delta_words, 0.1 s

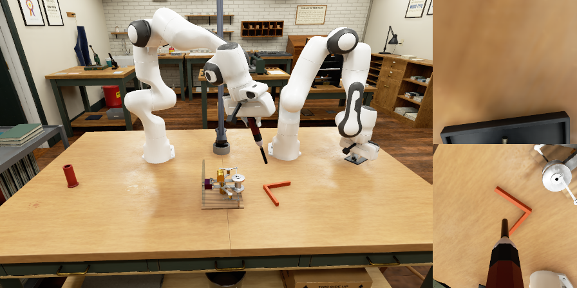R 129 325 847, 34 94 2, -69 24 69, 28. L 742 658 1170, 0 100 0, -44 0 90, 9. Camera 674, -1 43 90, 100 1 0

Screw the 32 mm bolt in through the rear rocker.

R up 1 tipaway 0 close 28 L right 0 tipaway 0 close 1
